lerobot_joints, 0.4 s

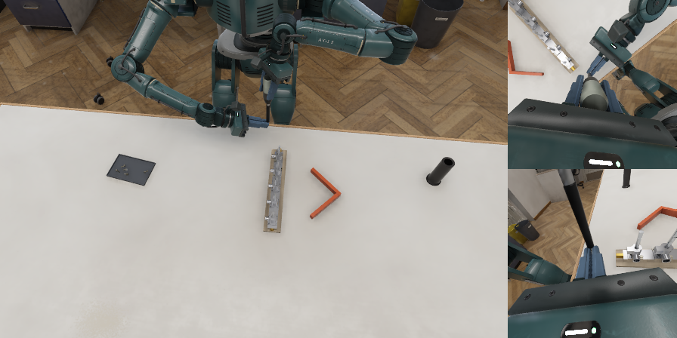R joints 55 32 -89 101 122 -32 104, 335 84 100, -22 90 -38, 97 24 0, 3. L joints 91 44 -79 134 89 -86 39, 335 92 257, 16 -20 -97, -79 -62 0, 32. Torso joints 393. Base. Camera 1078 169 1035, -51 -9 -86, -12 99 -3
{"right_j1.pos": 54.5, "right_j2.pos": 31.7, "right_j3.pos": -89.2, "right_j4.pos": 100.5, "right_j5.pos": 122.5, "right_j6.pos": -31.8, "right_j7.pos": 104.1, "right_grip.pos": 2, "left_j1.pos": 90.9, "left_j2.pos": 44.1, "left_j3.pos": -79.2, "left_j4.pos": 134.3, "left_j5.pos": 88.8, "left_j6.pos": -86.0, "left_j7.pos": 38.7, "left_grip.pos": 29, "t1.pos": 392.7, "forward.pos": 0.0, "left.pos": 0.0, "turn_left.pos": 0.0}

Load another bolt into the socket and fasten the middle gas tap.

{"right_j1.pos": 54.9, "right_j2.pos": 31.6, "right_j3.pos": -89.6, "right_j4.pos": 100.5, "right_j5.pos": 122.1, "right_j6.pos": -31.7, "right_j7.pos": 104.7, "right_grip.pos": 15, "left_j1.pos": 91.2, "left_j2.pos": 44.1, "left_j3.pos": -79.0, "left_j4.pos": 134.4, "left_j5.pos": 89.0, "left_j6.pos": -86.1, "left_j7.pos": 38.9, "left_grip.pos": 0, "t1.pos": 392.8, "forward.pos": 0.0, "left.pos": 0.0, "turn_left.pos": 0.0}
